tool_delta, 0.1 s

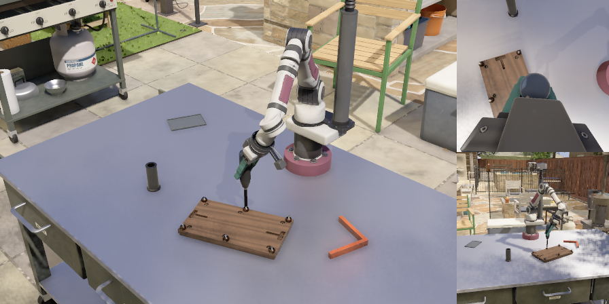R 15 947 1424, -34 87 37, 73 -1 68, 34. Camera 1114, -2 52 85, 100 3 0

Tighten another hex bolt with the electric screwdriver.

R499499503501500500466
